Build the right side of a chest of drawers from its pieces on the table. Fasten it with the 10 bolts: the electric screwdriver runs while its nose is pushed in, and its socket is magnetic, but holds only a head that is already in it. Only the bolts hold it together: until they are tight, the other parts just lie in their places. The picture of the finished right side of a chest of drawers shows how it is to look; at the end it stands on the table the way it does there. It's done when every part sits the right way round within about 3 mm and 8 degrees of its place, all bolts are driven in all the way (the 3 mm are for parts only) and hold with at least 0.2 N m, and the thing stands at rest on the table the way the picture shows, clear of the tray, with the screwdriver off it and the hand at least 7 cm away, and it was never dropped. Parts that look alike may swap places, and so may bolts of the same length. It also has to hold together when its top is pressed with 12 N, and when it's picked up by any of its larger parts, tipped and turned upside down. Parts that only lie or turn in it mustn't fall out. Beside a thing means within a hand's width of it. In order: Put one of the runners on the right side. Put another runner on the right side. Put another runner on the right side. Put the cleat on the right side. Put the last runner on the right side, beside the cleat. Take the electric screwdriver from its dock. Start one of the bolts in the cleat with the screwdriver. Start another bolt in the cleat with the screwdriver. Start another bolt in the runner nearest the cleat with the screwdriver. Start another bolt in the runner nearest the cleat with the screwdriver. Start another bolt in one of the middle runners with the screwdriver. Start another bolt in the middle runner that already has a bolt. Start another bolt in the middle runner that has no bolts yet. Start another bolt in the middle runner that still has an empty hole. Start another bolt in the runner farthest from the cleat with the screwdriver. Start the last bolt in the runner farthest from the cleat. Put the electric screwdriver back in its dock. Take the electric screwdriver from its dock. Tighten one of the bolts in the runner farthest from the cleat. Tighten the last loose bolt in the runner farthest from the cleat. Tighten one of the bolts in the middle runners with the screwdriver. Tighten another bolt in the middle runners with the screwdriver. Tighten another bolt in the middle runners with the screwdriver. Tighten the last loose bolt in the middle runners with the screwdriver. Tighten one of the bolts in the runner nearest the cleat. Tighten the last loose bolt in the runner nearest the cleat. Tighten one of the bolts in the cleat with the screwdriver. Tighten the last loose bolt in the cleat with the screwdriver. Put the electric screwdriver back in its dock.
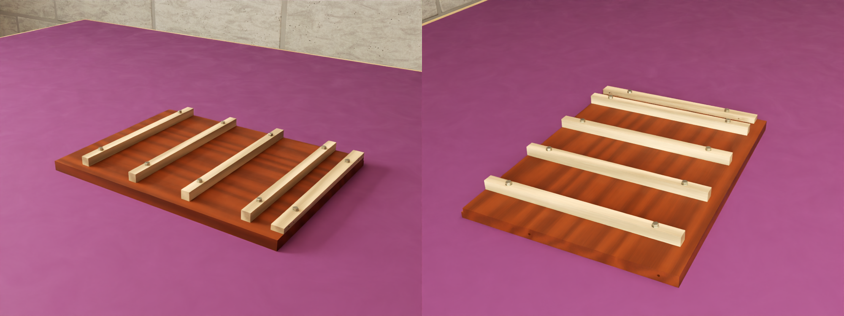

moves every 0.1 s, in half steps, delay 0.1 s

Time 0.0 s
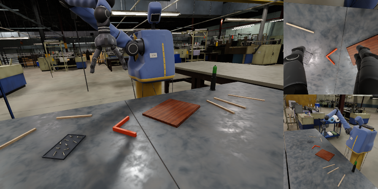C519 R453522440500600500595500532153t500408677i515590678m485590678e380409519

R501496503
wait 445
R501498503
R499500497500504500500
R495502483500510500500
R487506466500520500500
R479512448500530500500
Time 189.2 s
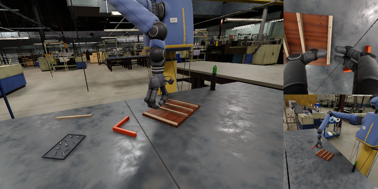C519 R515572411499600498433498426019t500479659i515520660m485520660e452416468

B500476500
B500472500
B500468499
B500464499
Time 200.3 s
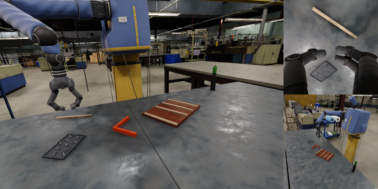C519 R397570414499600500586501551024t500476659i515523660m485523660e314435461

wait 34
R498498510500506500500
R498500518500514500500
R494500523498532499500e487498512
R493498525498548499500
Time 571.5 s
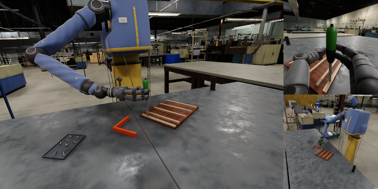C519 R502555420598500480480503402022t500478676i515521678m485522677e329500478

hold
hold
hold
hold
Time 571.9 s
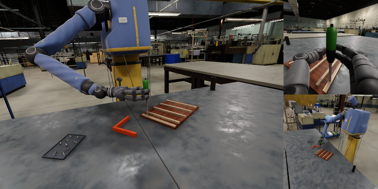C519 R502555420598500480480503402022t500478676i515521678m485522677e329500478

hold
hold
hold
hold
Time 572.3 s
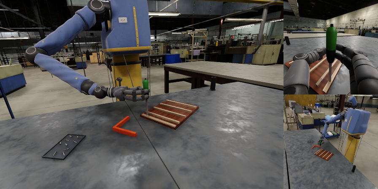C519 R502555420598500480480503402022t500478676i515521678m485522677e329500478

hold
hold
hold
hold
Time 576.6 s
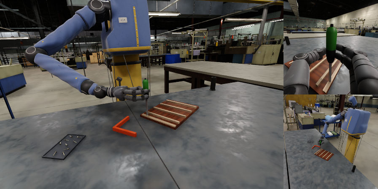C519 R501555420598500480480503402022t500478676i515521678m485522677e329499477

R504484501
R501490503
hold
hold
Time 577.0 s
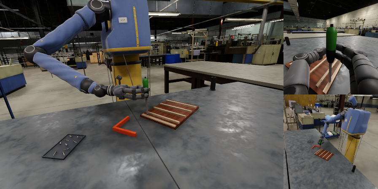C519 R501553420598500480480503402022t500478676i515521678m485522677e328498477

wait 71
R501494503
R501490503
R502480501
R500472500
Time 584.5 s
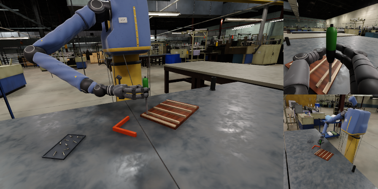C519 R501552420598500480480503402022t500478676i515521678m485522677e328498477

R484460496497500503500
R462452493492498505500
R433458484481496517500
R413474477469492527500e439402497
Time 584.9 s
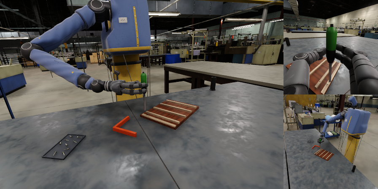C519 R496544418598503480480498402022t500478676i515521678m485522677e321488477

R408484471457486537500
R417492472450480544500
R425498473449476546500
R427500473449472546500
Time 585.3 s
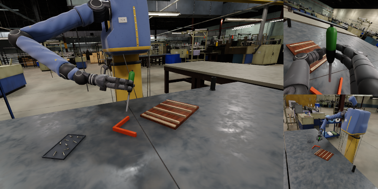C519 R478543412596523486495465407022t500478676i515521678m485522677e311468476

R430504475450468544500
R430506477451464542500
R432506477453460542500
R432504477455458541500e503446475
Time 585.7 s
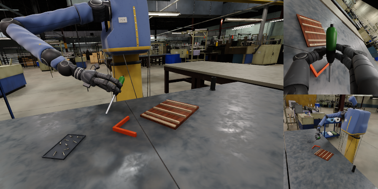C519 R463545407588547494529437427022t500478676i515521678m485522677e307455474

R433506478458454540500
R432506475459452538500
R432508475463448538500
R434510476466446536500
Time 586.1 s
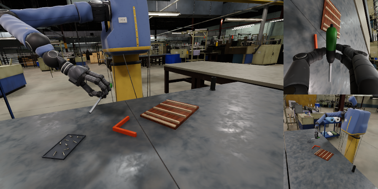C519 R448547402573568502564432463022t500478676i515521678m485522677e309447469

R436508477468442535500
R435510479471440534500
R437510475475438534500e546472444
R435514474478436532500
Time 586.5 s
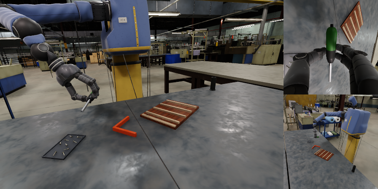C519 R435550398556582509582443503021t500478676i515521678m485522677e313443463

R436514472482434532500
R436516477485434529500
R441516476490432528500e564478440
R440516478492432527500
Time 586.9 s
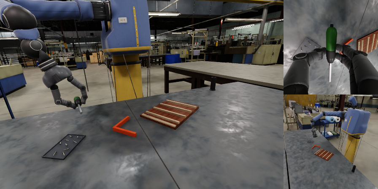C519 R419555392529594518577465553021t500478676i515521678m485522677e325437450

R441516476497430526500
R437520479501430526500e581464436
R435524479504430525500e595440430
R430524477506430524500m500480492e606432432
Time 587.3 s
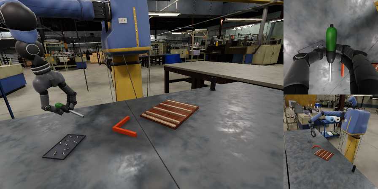C519 R406560388504597525548476585021t500478676i515521678m485522677e339430439

R427526472510438520500e598454442
R426542475511450517500
R435548479506466513500
R455546484504480508500
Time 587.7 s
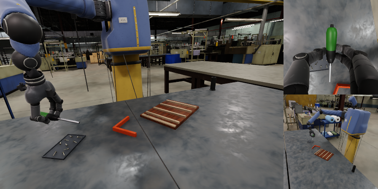C519 R392567383483594529516474595021t500478676i515521678m485522677e352425431

R475548493m500481493
R495540496
R504526501
R505516504
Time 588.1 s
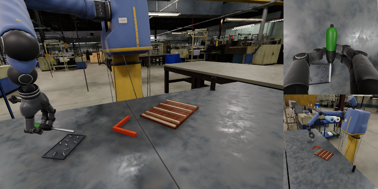C519 R385578380478593529508472596021t500478676i515521678m485522677e358431429

R503506503
hold
hold
hold
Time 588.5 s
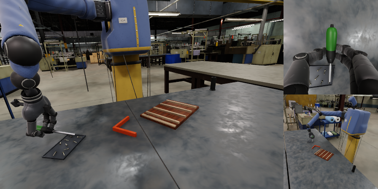C519 R385580380477593528508473596021t500478676i515521678m485522677e358432429

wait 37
R505500504
R509506503
R509510503
R506508502
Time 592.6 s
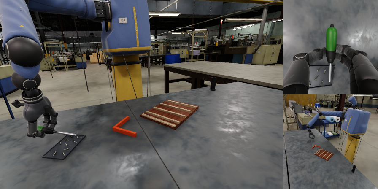C519 R387581380477593528508473596021t500478676i515521678m485522677e359433428

R503504503
R501500503e512504496
hold
hold
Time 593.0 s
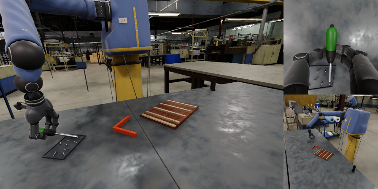C519 R387583381477593528508473596021t500478676i515521678m485522677e360434428

hold
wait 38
R501496503
R504496501
R506498502
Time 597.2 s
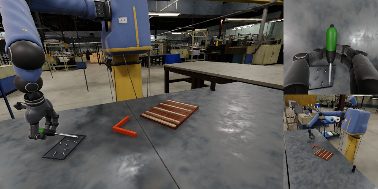C519 R387583380477593528508473596021t500478676i515521678m485522677e361434428

R507498505
R508498507500502500500
R508496507
R507496505
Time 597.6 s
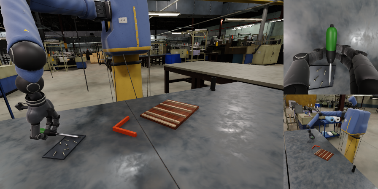C519 R388584381478593528509473596021t500478676i515521678m485522677e361434428

hold
hold
hold
R501494503499502502500
hold
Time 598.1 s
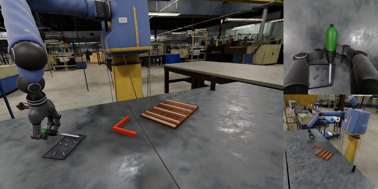C519 R389584381478593529509473596021t500478676i515521678m485522677e361434427

hold
R501496503
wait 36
R503496503
R506496502
R506496502
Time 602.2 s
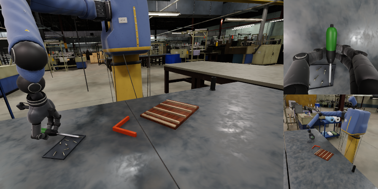C519 R389584381478593529510473596021t500478676i515521678m485522677e361434427

hold
hold
hold
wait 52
R501490503
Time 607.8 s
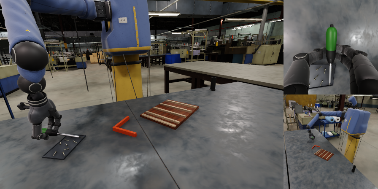C519 R389584381478593529510473596021t500478676i515521678m485522677e362434427

R497482503
R497468503
R504448506498502499500
R523432506497508497500
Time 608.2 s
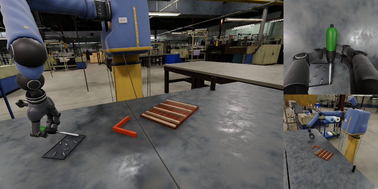C519 R389578381478593528511474596021t500478676i515521678m485522677e359431428

R550428509496518494500
R574434514493532491500
R588444515491548488500e469490516
R587452512491558484500
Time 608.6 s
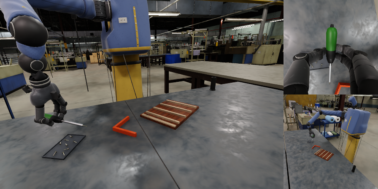C519 R403565383489596526530478593021t500478676i515521678m485522677e352425431

R581460512494564481500
R573462509495566479500e443516535
R574470512500568477500
R579470512503568475500
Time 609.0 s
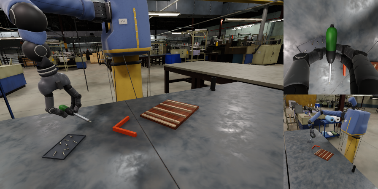C519 R418559385510597522562476575021t500478676i515521678m485522677e343427436

R578474513507566475500e451532535
R578472513510566474500
R578474513514566473500
R578476513517564470500
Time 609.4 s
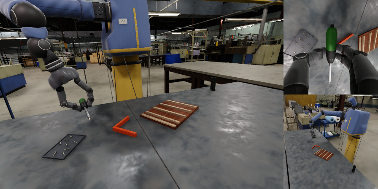C519 R434554387535592516584461538021t500478676i515521678m485522677e333432444

R579478512522562470500e466540535
R578478509524560468500
R580476508527560467500
R580482514529558466500
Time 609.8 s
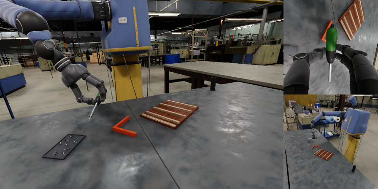C519 R453549388561579509579441487021t500478676i515521678m485522677e325442451

R580480514531554467500
R582482515534552464500e487552525
R582482515537550462500
R579484516540546461500
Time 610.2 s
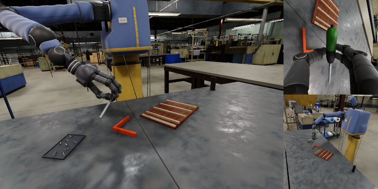C519 R470545391578562500552434446021t500478676i515521678m485522677e322452456

R580486514542542460500
R583486513545540459500
R583484511545536459500e518574515
R585482512547534458500
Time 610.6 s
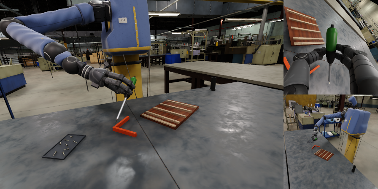C519 R487542392591540493516448416021t500478676i515521678m485522677e324466459

R583484513548530456500
R584490515549526454500
R591492514548522456500e554602515
R599496515545518459500
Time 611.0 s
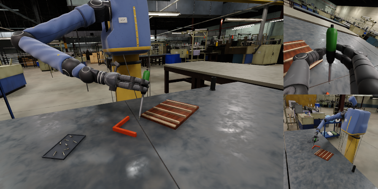C519 R502539394597519486491475403021t500478676i515521678m485522677e330479461

R600504513536514466500e574596508
R590516516523508477500
R574524512512506485500
R553530511506504494500
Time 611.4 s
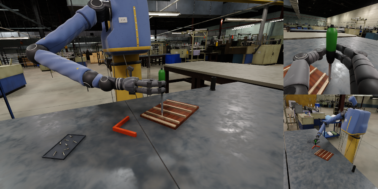C519 R522540396598502481481501402021t500478676i515521678m485522677e344498462

R531536509
R515530505e522518499
R505526504500500500500
R502514501
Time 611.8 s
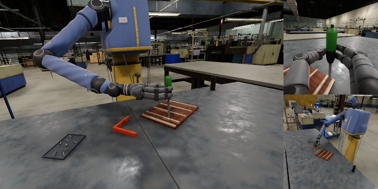C519 R527548397598501480480503402021t500478676i515521678m485522677e352506463

hold
hold
hold
hold
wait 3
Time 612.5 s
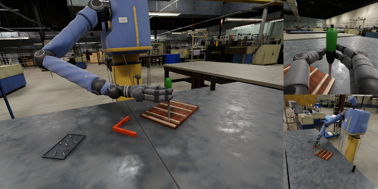C519 R527549397598501480480504402021t500478676i515521678m485522677e352506463

hold
hold
hold
hold
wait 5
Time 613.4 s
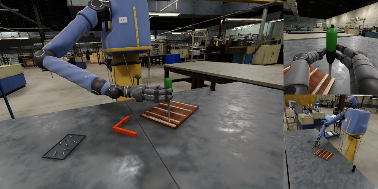C519 R527549397598501480480504402021t500478676i515521678m485522677e352506463

hold
hold
hold
hold
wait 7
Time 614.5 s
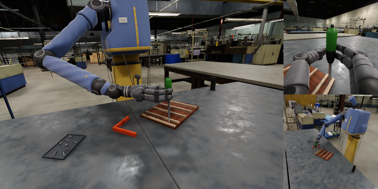C519 R527549397598501480480504402021t500478676i515521678m485522677e352506463

hold
hold
hold
hold
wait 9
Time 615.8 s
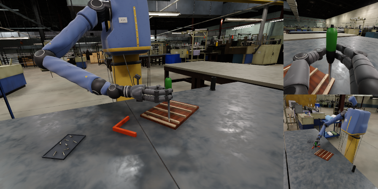C519 R527549397598501480480504402021t500478676i515521678m485522677e352506463

R503498503
R505500504497500503500
R505502504496500505500
R504504501499500504500
R501504503
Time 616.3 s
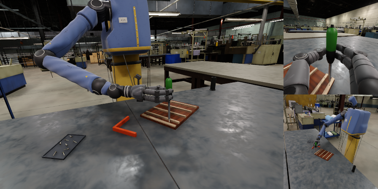C519 R528550397598503480480501402021t500478676i515521678m485522677e352506463

hold
hold
hold
hold
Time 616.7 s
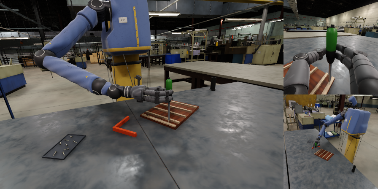C519 R528551397598503480480502402021t500478676i515521678m485522677e352506463

hold
hold
hold
hold
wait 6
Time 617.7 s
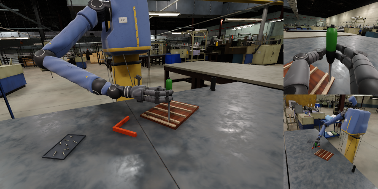C519 R528551397598503480480502402021t500478676i515521678m485522677e352506463

hold
hold
hold
hold
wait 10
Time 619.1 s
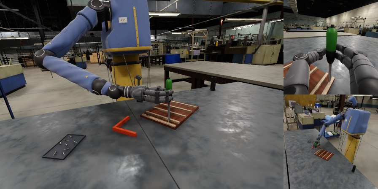C519 R528551397598503480480502402021t500478676i515521678m485522677e352506463

hold
hold
hold
hold
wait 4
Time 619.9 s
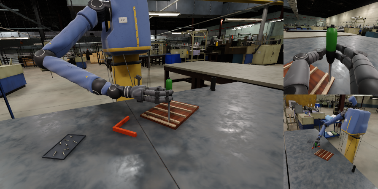C519 R528551397598503480480502402021t500478676i515521678m485522677e352506463

hold
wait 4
R499500502
R497504501
hold
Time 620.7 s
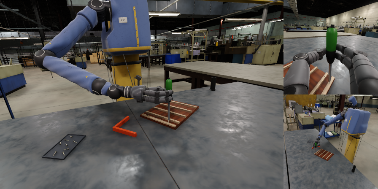C519 R528551397598503480480502402021t500478676i515521678m485522677e352506463

R502500501
R504496501
R503496503
hold
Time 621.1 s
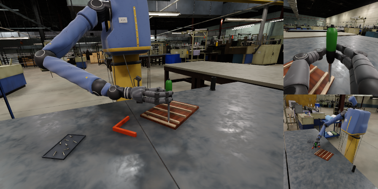C519 R528552397598503480480502402021t500478676i515521678m485522677e353506463

hold
hold
hold
hold
